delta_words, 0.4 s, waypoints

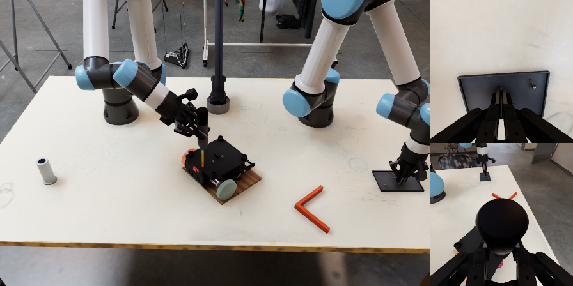R -41 686 862, 76 63 -15, -20 0 -98, 33. L 648 908 875, 1 100 3, -100 1 7, 2. Camera 937, 0 65 76, 100 0 0

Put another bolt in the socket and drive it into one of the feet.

R down 3 tipaway 0 close 10 L down 1 tipaway 0 close 2
